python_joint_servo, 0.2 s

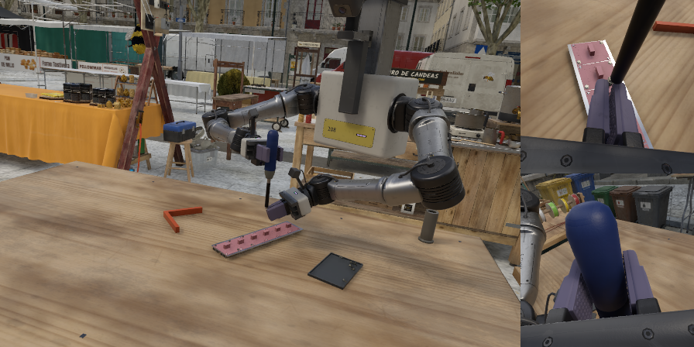R joints 67 37 -81 110 -38 3 -70, 512 34 273, 27 96 2, 96 -27 0, 32. L joints 72 33 -110 120 -12 -65 -81, 496 38 97, 83 -40 -39, -43 -90 0, 3. Torso joints 291. Base. Camera 1240 689 501, -69 -66 -28, -71 70 9
right.servo_j([1.169, 0.639, -1.405, 1.922, -0.671, 0.056, -1.226])
right.gripper.move(0.032)
left.servo_j([1.248, 0.578, -1.924, 2.097, -0.216, -1.129, -1.418])
left.gripper.move(0.003)
torso.move(0.291)
base.move(0.000, 0.000, 0.000)

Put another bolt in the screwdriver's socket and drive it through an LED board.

right.servo_j([1.162, 0.639, -1.403, 1.921, -0.673, 0.057, -1.229])
right.gripper.move(0.000)
left.servo_j([1.172, 0.584, -1.911, 2.063, -0.448, -1.136, -1.344])
left.gripper.move(0.005)
